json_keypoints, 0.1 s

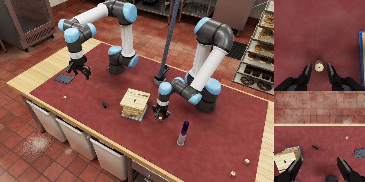R 590 -279 360, -1 0 -100, 0 -100 0, 85. L 369 184 38, 1 0 -100, 0 -100 0, 40. Camera 1221 484 1143, -62 -36 -70, -52 86 2
{"right": {"points": [590.9, -279.3, 479.8, 590.0, -226.8, 359.8, 590.0, -332.0, 359.9]}, "left": {"points": [368.8, 184.4, 157.8, 369.4, 154.2, 37.8, 369.4, 214.3, 37.8]}}

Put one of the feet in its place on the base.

{"right": {"points": [590.9, -279.1, 479.8, 589.9, -226.6, 359.8, 590.0, -331.8, 359.8]}, "left": {"points": [368.6, 184.4, 152.7, 369.4, 154.2, 32.7, 369.4, 214.3, 32.7]}}
